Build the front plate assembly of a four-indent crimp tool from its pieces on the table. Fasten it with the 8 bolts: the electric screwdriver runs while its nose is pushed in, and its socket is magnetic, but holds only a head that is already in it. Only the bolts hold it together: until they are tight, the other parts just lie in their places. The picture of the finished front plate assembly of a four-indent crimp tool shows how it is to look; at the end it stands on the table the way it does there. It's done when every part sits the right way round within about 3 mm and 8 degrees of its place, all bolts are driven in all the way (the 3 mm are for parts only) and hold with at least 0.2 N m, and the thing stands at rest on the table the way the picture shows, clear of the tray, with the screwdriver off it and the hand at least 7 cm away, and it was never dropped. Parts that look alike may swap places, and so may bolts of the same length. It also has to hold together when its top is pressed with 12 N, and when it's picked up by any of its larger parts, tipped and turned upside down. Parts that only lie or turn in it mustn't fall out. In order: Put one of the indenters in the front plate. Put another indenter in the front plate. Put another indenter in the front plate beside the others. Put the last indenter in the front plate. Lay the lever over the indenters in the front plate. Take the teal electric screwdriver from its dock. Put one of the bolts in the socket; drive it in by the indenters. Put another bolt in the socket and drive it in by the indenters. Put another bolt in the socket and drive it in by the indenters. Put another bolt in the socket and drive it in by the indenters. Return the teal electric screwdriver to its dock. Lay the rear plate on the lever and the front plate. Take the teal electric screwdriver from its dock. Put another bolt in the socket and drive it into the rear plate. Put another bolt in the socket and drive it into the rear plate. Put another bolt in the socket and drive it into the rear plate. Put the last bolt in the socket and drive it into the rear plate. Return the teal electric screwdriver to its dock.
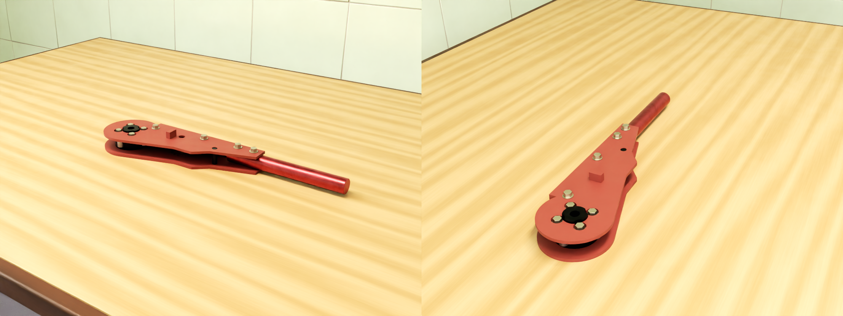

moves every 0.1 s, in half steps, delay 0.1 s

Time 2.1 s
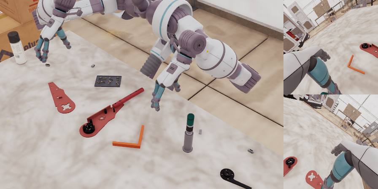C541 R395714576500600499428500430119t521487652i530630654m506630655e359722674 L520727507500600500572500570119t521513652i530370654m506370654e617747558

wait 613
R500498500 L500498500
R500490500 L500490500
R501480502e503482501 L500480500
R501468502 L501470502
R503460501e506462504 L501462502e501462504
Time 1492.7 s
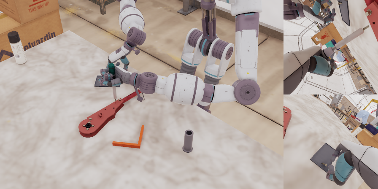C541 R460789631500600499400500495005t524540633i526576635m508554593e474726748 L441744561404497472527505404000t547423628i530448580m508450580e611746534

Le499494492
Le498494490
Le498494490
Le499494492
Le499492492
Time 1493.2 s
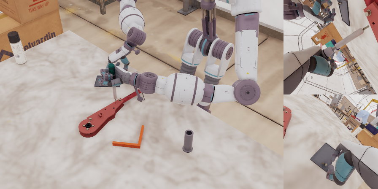C541 R460789631500600499400500495005t524540633i526576635m508554593e474727748 L441744561404497472527505404000t547423628i530448580m508450580e611747533

Li502493493e499494492
Le499494492
Lm499500499e499494492
Li501493493e499492492
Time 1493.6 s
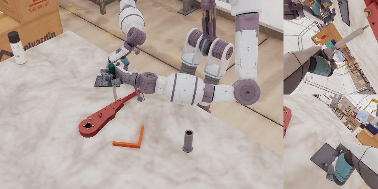C541 R460789631500600499400500495005t524540633i526576635m508554593e474726748 L441744561404497472527505404000t548423628i531448580m508450580e611746533

Le499494492
Le499494492
Le498494490
Li500493493e498494490
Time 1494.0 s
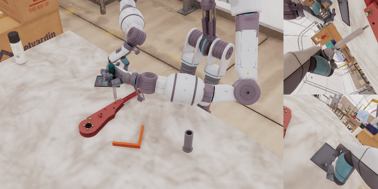C541 R460789631500600499400500495005t524540633i526576635m508554593e474726748 L441744561404497472527505404000t548423628i531448580m507450580e611746534

Lm500499499e499494492
Le499494492
Le499494492
Lm501499499e499494492
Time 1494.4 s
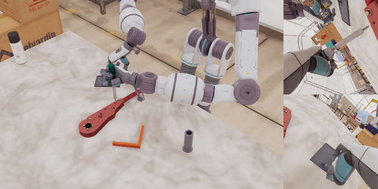C541 R460789631500600499400500495005t524540633i526576635m508554593e474727748 L441744561404497472527505404000t547423628i530448580m507450580e611747533

Le499494492
Le499492492
Le499494492
Le499494492
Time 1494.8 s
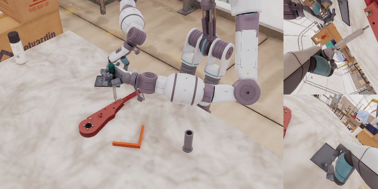C541 R460789631500600499400500495005t524540633i526576635m508554593e474726748 L441744561404497472527505404000t547423628i530448580m508450580e611746534

Le499494492
Le498494490
Le498494490
Le499494492
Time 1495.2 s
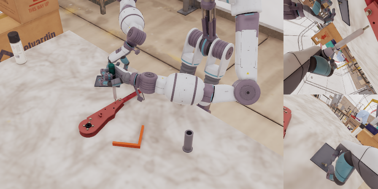C541 R460789631500600499400500495005t524540633i526576635m508554593e474727748 L441744561404497472527505404000t547423628i530448580m508450580e611747533

L498500501e498494494
L496506501e496498500
L496512501i501493493e497504503
L497510499m499500499e498504505
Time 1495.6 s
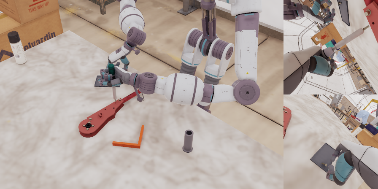C541 R460789631500600499400500495005t524540633i526576635m508554593e474727748 L440745561404497473527505404000t547423628i530448580m508450580e611748535

L499508498e500502504
L499506498e501500502
L501508502e501500497
L501504502e500498496
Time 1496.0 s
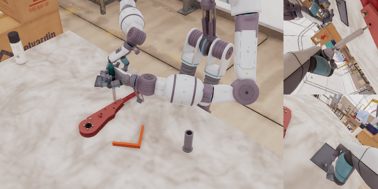C541 R460789631500600499400500495005t524540633i526576635m508554593e474727748 L440747561404497472527505404000t547423628i530448580m507450580e611749537

L500502500e500496496
L500500500e500494494
Lm501499500e500496494
Le501496491
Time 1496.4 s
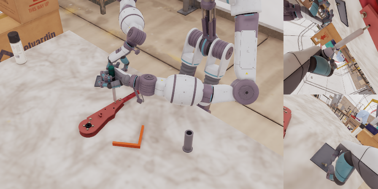C541 R460789631500600499400500495005t524540633i526576635m508554593e474726748 L440747561404497472527505404000t547423628i530448580m507450580e611749538

L502500499e499494492
Le501494491
Lm500500499e500496494
Le500496494
